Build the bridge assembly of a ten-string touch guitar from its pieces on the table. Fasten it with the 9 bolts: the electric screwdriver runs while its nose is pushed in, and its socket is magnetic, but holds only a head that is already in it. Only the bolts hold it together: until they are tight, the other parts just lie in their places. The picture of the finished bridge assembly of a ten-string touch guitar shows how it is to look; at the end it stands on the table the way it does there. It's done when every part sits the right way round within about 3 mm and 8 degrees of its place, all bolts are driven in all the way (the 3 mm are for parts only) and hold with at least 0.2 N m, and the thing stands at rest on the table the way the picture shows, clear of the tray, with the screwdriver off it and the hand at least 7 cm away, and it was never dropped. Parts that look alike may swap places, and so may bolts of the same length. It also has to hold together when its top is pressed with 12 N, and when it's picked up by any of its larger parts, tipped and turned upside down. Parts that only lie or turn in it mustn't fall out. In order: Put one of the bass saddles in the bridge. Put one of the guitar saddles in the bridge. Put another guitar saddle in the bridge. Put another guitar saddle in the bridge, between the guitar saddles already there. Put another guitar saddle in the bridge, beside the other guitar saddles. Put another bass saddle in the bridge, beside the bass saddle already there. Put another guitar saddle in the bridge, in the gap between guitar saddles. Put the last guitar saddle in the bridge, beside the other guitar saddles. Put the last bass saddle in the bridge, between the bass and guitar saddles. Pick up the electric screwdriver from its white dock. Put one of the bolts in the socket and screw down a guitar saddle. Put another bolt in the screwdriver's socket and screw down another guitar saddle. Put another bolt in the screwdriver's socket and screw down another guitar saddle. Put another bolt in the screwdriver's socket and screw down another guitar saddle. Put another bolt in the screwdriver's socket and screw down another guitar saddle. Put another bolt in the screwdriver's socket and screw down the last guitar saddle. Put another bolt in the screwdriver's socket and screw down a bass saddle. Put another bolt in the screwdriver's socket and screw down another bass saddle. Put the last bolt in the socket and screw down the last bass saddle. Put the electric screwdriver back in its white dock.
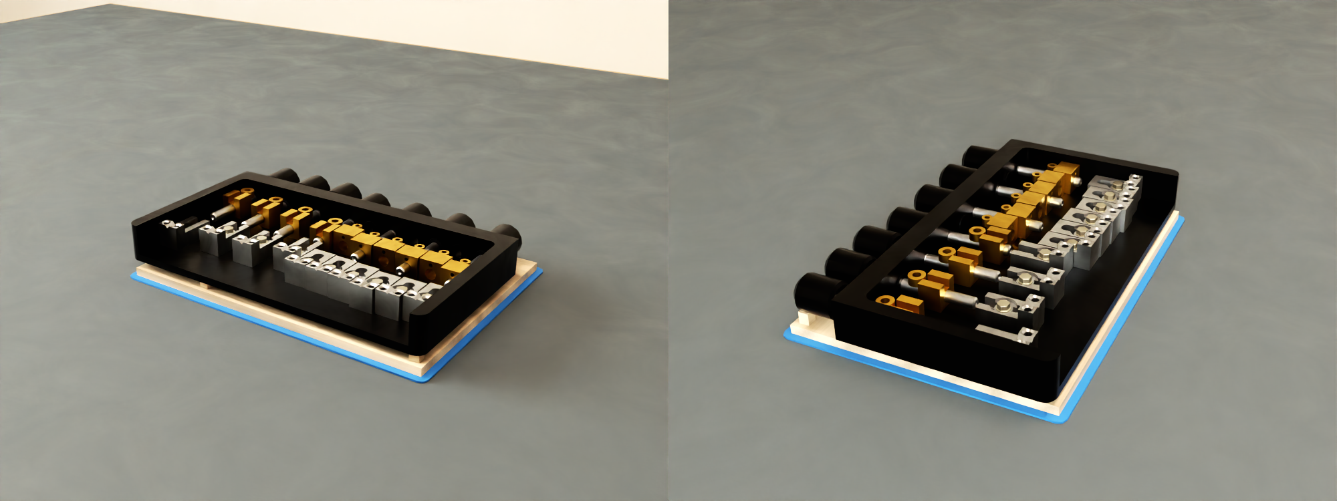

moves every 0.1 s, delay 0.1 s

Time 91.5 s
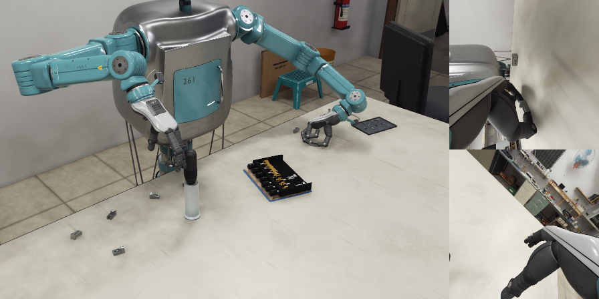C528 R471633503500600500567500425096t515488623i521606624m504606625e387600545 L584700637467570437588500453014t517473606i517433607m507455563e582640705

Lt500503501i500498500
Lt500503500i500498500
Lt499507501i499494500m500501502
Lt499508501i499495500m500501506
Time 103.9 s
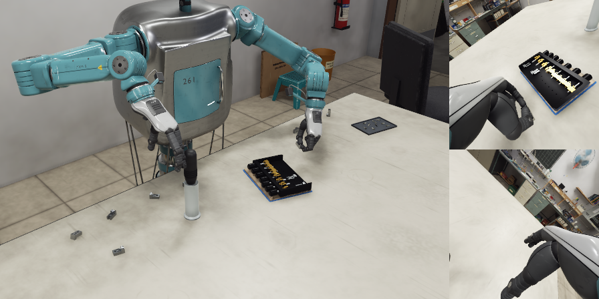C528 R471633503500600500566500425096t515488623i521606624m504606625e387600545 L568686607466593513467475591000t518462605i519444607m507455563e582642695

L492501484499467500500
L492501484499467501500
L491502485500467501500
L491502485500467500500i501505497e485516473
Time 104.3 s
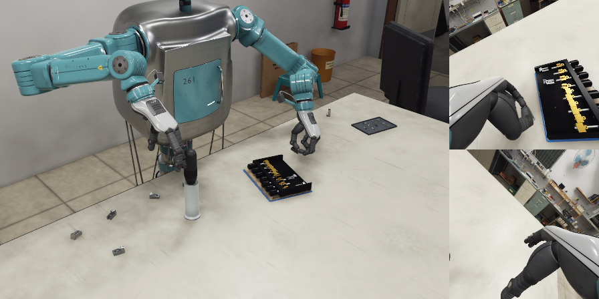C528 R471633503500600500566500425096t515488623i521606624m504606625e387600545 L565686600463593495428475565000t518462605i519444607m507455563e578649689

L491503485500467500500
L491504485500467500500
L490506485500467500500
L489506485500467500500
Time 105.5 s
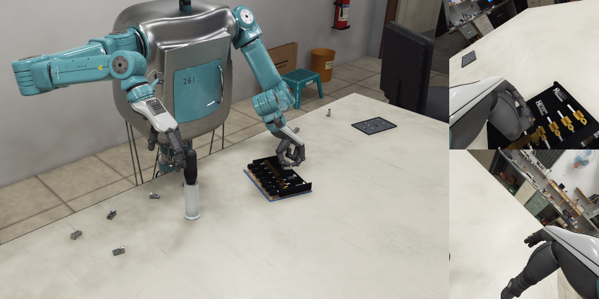C528 R471633503500600500567500425096t515488623i521606624m504606625e387600545 L556691584488593464410475464000t518462605i519444607m507455563e554662659

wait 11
L501501500
L502503501
L504504503
L503505502
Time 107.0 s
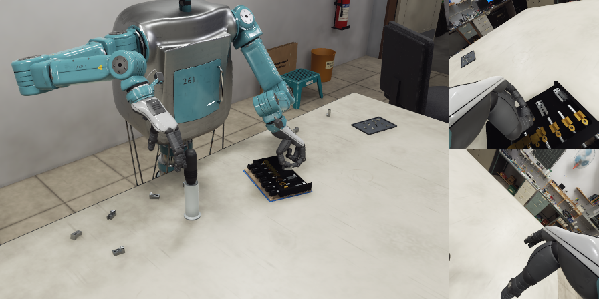C528 R471633503500600500566500425096t515488623i521606624m504606625e387600545 L556692585488593464410475464000t518462605i519444607m507455563e555662659

L501506501
L499507500
L500507500
L500507500
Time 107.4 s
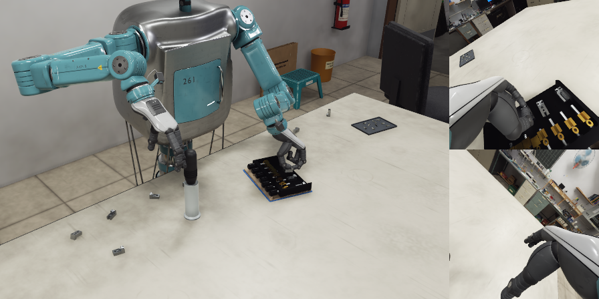C528 R471633503500600500566500425096t515488623i521606624m504606625e387600545 L557694585488593464410475464000t518462605i519444607m507455563e555663661

L500506500
L499504500
L499503500
L500502500
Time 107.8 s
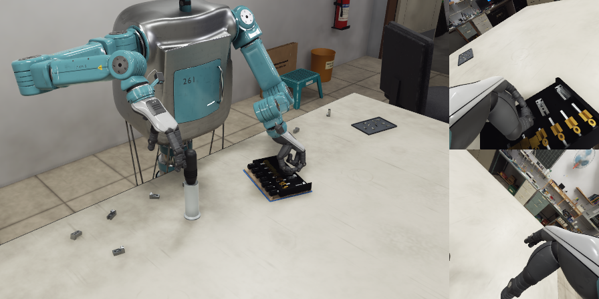C528 R471633503500600500566500425096t515488623i521606624m504606625e387600545 L557697585488593464410475464000t518462605i519444607m507455563e554663661

L500502500t500497499i501504498
Lt500499500i500501500
Lt500501500i500499500
Lt500502500i500498500
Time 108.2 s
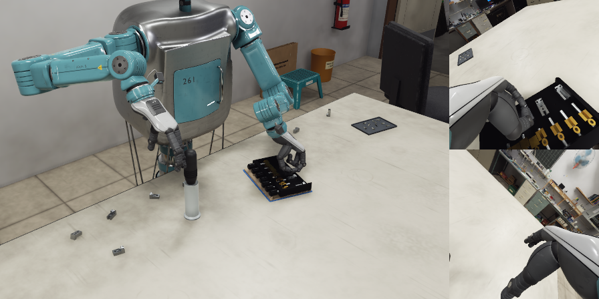C528 R471633503500600500566500425096t515488623i521606624m504606625e387600545 L557697585488593464410475464000t519462605i519444607m507455563e554663661

Lt500503500i500497500
hold
L500500500499500500500t499503500i499497500m500500501
L501499500498500503500t499503501i499497500
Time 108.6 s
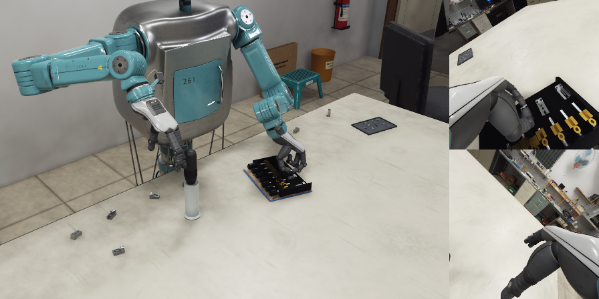C528 R471633503500600500566500425096t515488623i521606624m504606625e387600545 L557697585488593464410475464001t519465605i519441607m507455563e554663661

L501497500498500505500m500501502
Lt500502501m500501505
Li500499500m500500506
Lm500500506
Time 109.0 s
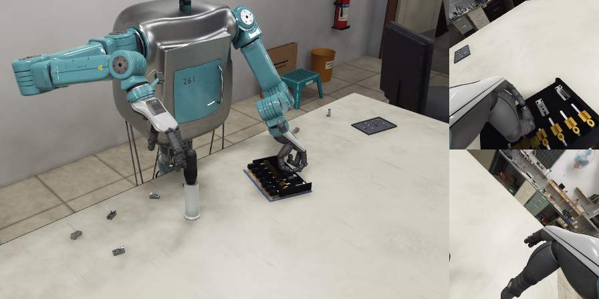C528 R471633503500600500566500425096t515488623i521606624m504606625e387600545 L557696585484591462411470465005t518467606i518439607m507456566e554664662

Lt500501500i500499501m499500506
hold
hold
Lm500500502
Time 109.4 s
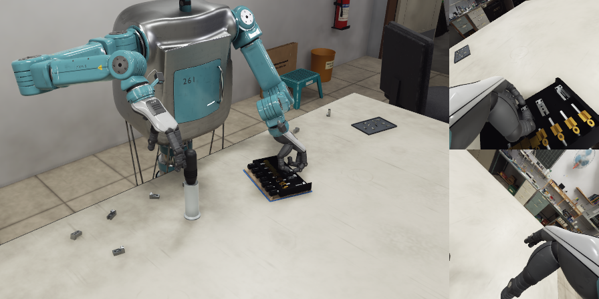C528 R471633503500600500566500425096t515488623i521606624m504606625e387600545 L557696585484591462411470465006t518468606i518437608m506456573e554664662

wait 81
Ri498500500m500488501
Ri496500500m500457488
Ri495500500m501441464
Rm502455454
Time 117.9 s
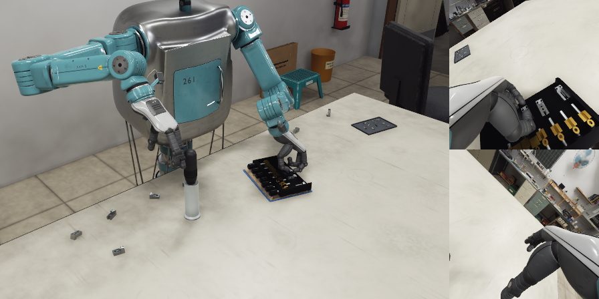C528 R471633503500600500566500425089t515488623i519605624m504578621e387600545 L557696585484591462411470465006t518468606i518437608m506456574e554664662

Ri498500500m502478464
Rm501495484
Rm500498493
Rm500500495
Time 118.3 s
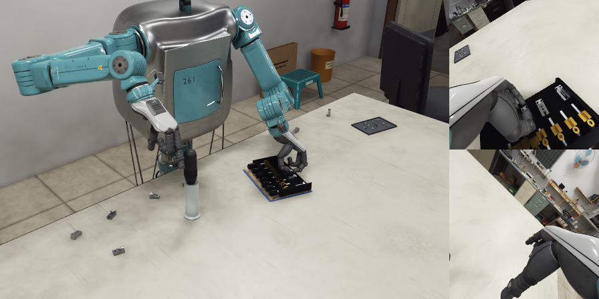C528 R471633503500600500566500425072t515488623i516605624m506544579e387600545 L557696585484591462411470465006t518468606i518437608m506456574e554664662

hold
hold
R499501499500499500500t500503501i499497501 L500499500
R497502495500496500500t500509501i499492501 L500494500
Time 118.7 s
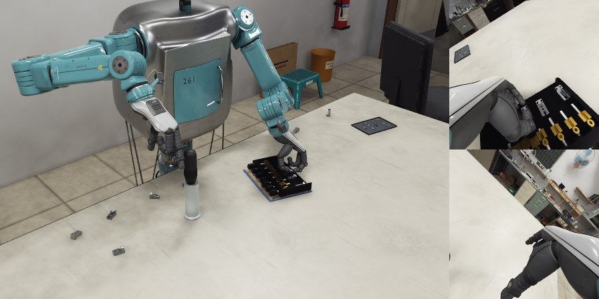C528 R471633503500600500567500425072t515488623i516605624m506544574e387600545 L557696585484591462411470465006t518468606i518437608m506456574e554664662

R494505490500493500500t500511501i500489501 L503487499e506494497
R492510487500490500500t500512500i500489500 L512479494501502500500e515486491
R491514485500488500500t500510497i500488492 L523474489503504499500e524476486
R492518486500486500500t500511492i500487486 L533471485504506498500
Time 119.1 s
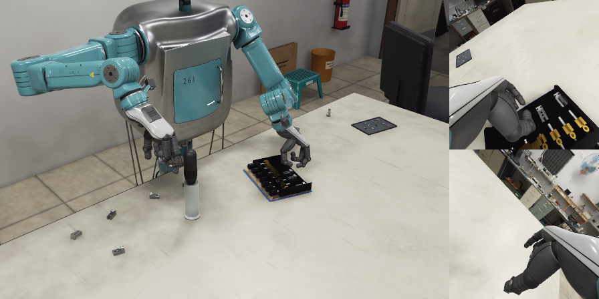C528 R469636498500600500575500434053t515501624i515592625m506544574e386600546 L560690583484592463410471466006t518468606i518437608m506456574e557661661

R493521489500486500500t501513483i501488483 L539470485504507498500
R493523491500487500500t500510485i501490489 L541472489504507498500
R494523492500487500500t500509489i501490495 L542473492504507497500
R495523492500486500500t500510496i501490499 L543474495504507497500
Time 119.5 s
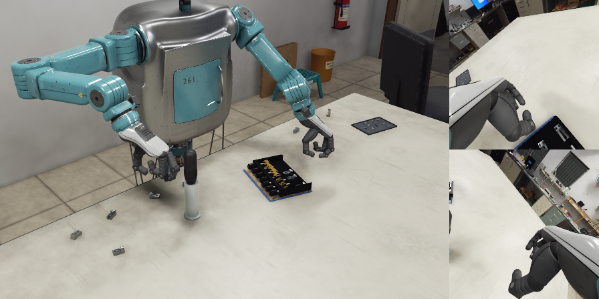C528 R466644494500600500585500448031t517514610i516577608m506544574e385602546 L574679579483594470407475473006t518468606i518437608m506456574e566649654

R496524492499486500500t501511499i501488500 L543474498504506497500e519472497
R497524493499486500500t501511500i500495500 L544475502504506497500
R497523494500486500500t501507500i500495500 L544476508504507497500
R497524495500486500500t501504500i500497500 L544478514504507497500
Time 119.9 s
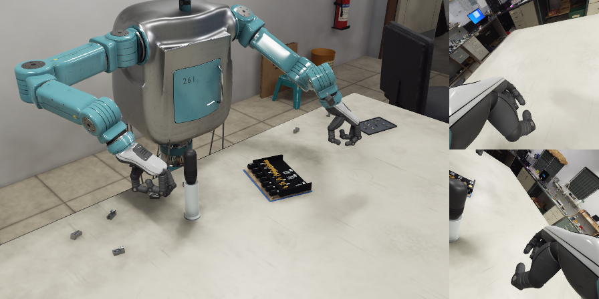C528 R464655491500600500595500469013t517527607i517565608m506544574e387604545 L595667578485597479404481482006t518468606i518437608m506456574e574638653

R497525496500487500500t500498499i500498499 L543480520504507497500
R498525496500487500500t500502498i501492497m500500498 L540483527504507496500
R498525496500486500500t501509495i503487493m500500497 L535487533504507496500
R498525496500486500500t501512495i503486494m500500497 L529491539503507496500e517494537
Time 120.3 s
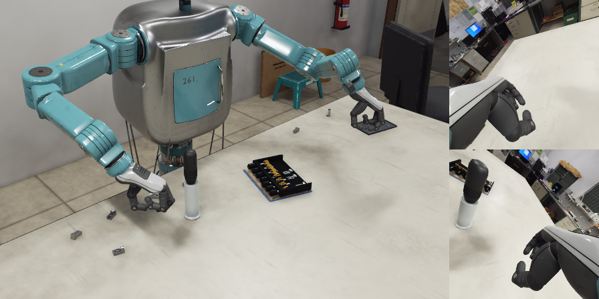C528 R463666489500600500599500488007t517530605i518560606m506544573e392607542 L613659588488598486401487491006t518468606i518437608m506456574e581631659

R498525496500486500500t501509497i501494498m500500497 L523494544503507497500
R498524496499486500500t500495504i498510506m500500503 L515497548504506497500
R498525496499486500500t499493504i498512506 L508500549504506497500
R498529496500485500500i498510504m500500502 L502503549504507496500
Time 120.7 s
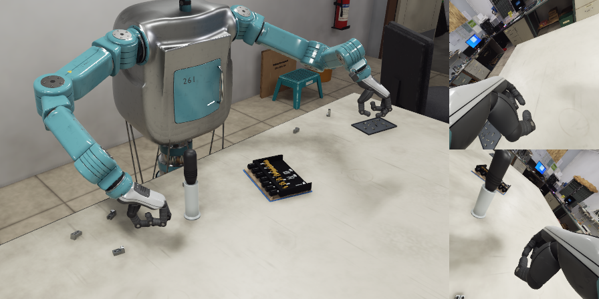C528 R462677487501600500600499509000t518536604i519556606m506544572e399612539 L622657608492599492400492500006t518468606i518437608m506456574e587630676

R498531496500484501500m500500501e533515492 L498505549504507496500
R498531496500483501500i499501500 L493506549504507497500
R498529496499483500500 L489506547503506497500
R498525498499487500500 L488506538502505498500
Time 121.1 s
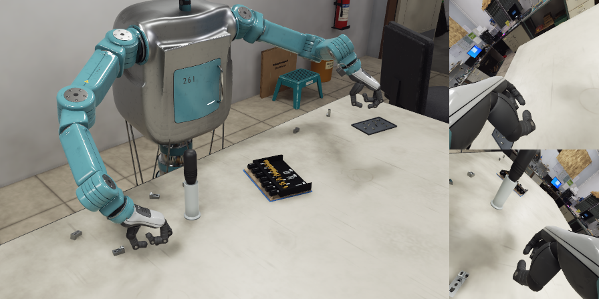C528 R461689486501600500594499533007t517531606i518563608m506544574e412618536 L621659629498600498401498511006t518468606i518437608m506456574e588629699

R499517499500491501500e537514500 L491505526502504499500
R499509499500495501500 L495502513
R500503499
hold
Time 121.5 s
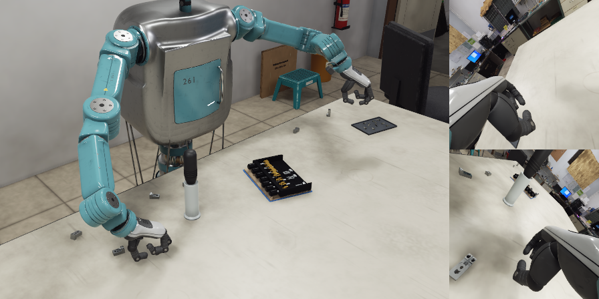C528 R461696486501600500590499544007t517531606i518563608m506544574e427625536 L618660638500600500401500515006t518468606i518437608m506456574e586626713

L500500500
hold
hold
hold
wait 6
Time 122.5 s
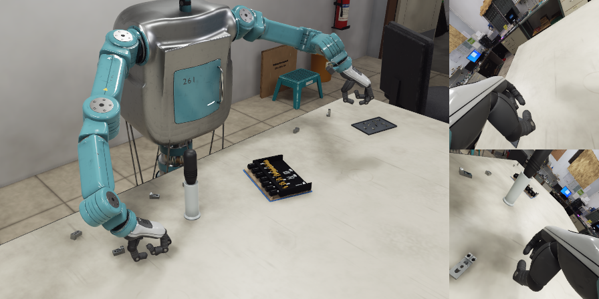C528 R460696486500600500590500544007t517531606i518563608m506544574e427625536 L618660638499600500401499515006t518468606i518437608m506456574e586626713

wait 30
R499500500
R492500504501500504500
R483501509503501508500
R475501514504501512500
R469502517505501515500
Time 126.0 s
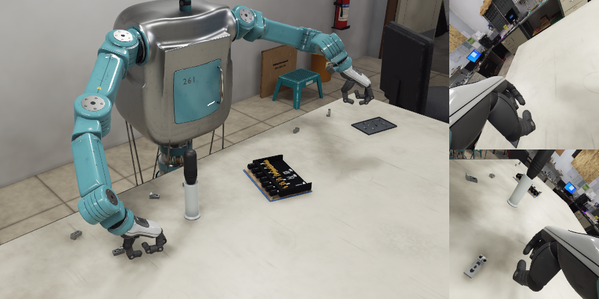C528 R455696488492600503590506543007t517531606i518563608m506544574e422623535 L618660638499600500401499515006t518468606i518437608m506456574e586626713

R467503518506501517500
R468504516506501516500
R479506511504500510500
R491507505
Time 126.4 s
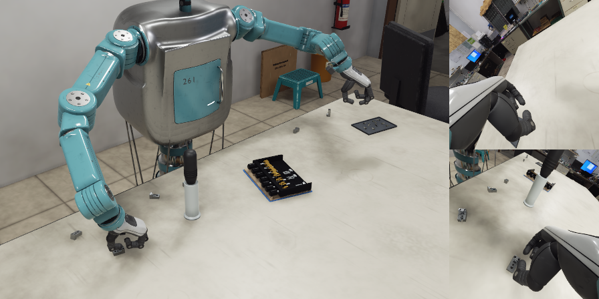C528 R441697495470595510587523543007t517531606i518563608m506544574e412620536 L618660638499600500401499515006t518468606i518437608m506456574e586626713

R498507502500500501500e504500499
R500506500
R501504500
R500504500
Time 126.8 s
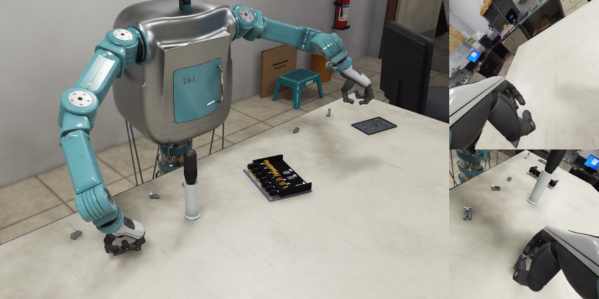C528 R440700496468594511587524543007t517531606i518563608m506544574e413620536 L618660638499600500401499515006t518468606i518437608m506456574e585625713

R500502500
Rt500501500i500499500
Rt500503499i500498499m500500499
Rt501505498i501496498m500500497
Rt501505498i501495498
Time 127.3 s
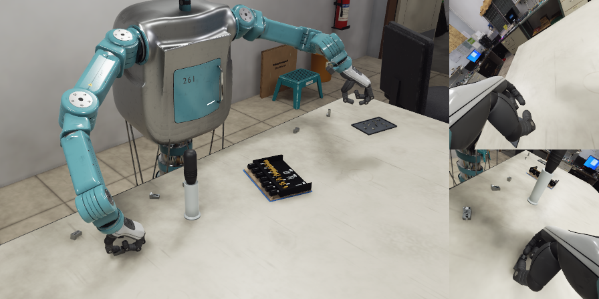C528 R440700496469594511587524543006t517532606i518561607m506543574e413621536 L618660638499600500401499515006t518468606i518437608m506456574e585625713

Rt500503499i500497499m500500497
Rt500503500i500497500m500500497
Rt500503499m500500497
Rm500500497
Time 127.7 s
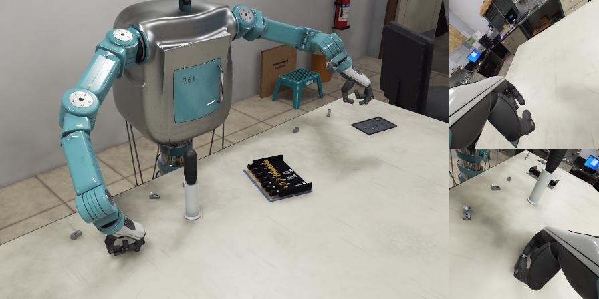C528 R440700496469594511587524543001t518536605i518559606m506544570e413621536 L618660638499600500401499515006t518468606i518437608m506456574e585625713

Rt501504499i501496499m500500497
Rm500500497
Rm500500497
Rt500505498i500496498m500500497
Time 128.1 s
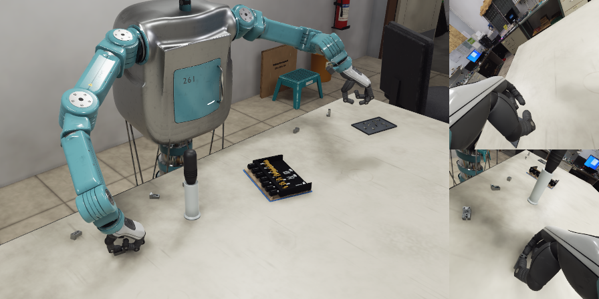C528 R441700496469594510587524543000t518536605i519558607m506544566e413621536 L618660638499600500401499515006t518468606i518437608m506456574e585625713

Rm500501498
hold
Rt500504499i500496499
Rt500501500i500499500
Rt500499500i500501500m500499501
R499500500t500498500
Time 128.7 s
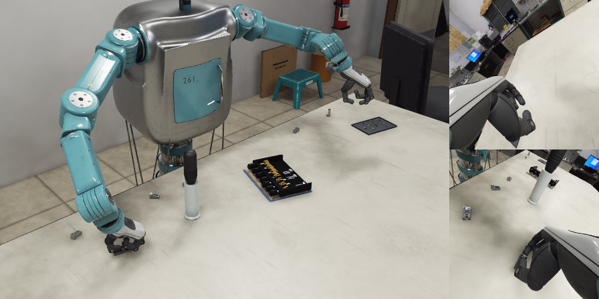C528 R440700496469594510587524543001t518536606i518558607m506545563e413621536 L618660638499600500401499515006t518468606i518437608m506456574e585625713

R499499500i500502500
hold
R500499500
Rt500502501i500498501m500500510
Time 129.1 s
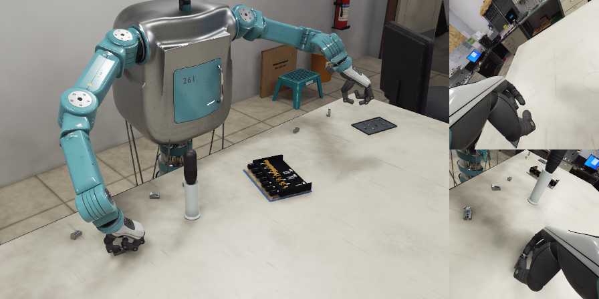C528 R440700496468594510587524543003t518534606i518560607m506544564e413621536 L618660638499600500401499515006t518468606i518437608m506456574e585625713

Rt500504501i500496501
hold
Rt500503500i501495500
Rt500498499i500499499
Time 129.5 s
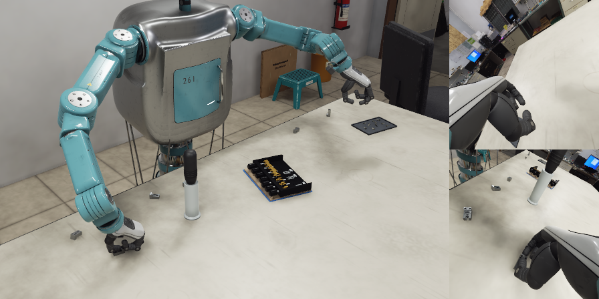C528 R440700496469594510587524543000t518536607i518558608m506543574e413621536 L618660638499600500401499515006t518468606i518437608m506456574e585625713

Rt500501498i500497498m500500499
Ri500497497m500500497
Rt501504498i501496498
Rm500500497
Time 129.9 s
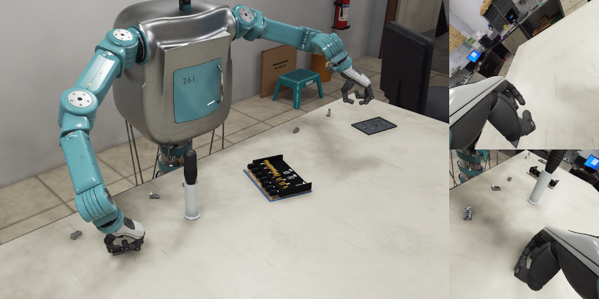C528 R440700496469594511587524543000t518536606i519557607m506543572e413621536 L618660638499600500401499515006t518468606i518437608m506456574e585625713

Rt501505498i501496498m500500497
Ri501495498m500500497
Rt500506497m500500497
Rm500500497
